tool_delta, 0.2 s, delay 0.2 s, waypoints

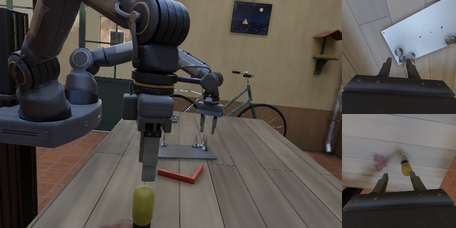R -24 181 392, -1 100 0, 18 0 -98, 58. L 191 315 1077, 1 100 0, -93 1 36, 39. Base. Camera 415, 2 23 97, 100 -9 0

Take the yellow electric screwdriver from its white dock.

R498527507500501504500 L500500500500499500500 B500499500
